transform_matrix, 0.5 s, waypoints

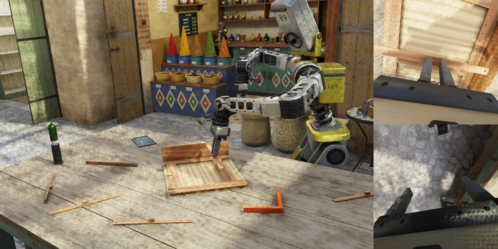R 327 -203 156, 0 1 -100, 0 100 1, 110. L 457 348 101, 20 6 -98, 26 -97 0, 17. Base. Camera 366 1753 677, 14 -94 -30, -99 -12 -6
right matrix: -1.000 0.002 -0.001 0.327 0.002 1.000 0.008 -0.203 0.001 0.008 -1.000 0.156; gripper: 0.110
left matrix: 0.944 0.262 0.202 0.457 0.256 -0.965 0.059 0.348 0.211 -0.003 -0.978 0.101; gripper: 0.017
base: 0.000 0.000 0.000

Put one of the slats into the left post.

left matrix: 0.944 0.256 0.207 0.460 0.250 -0.967 0.058 0.348 0.215 -0.003 -0.977 0.062; gripper: 0.010
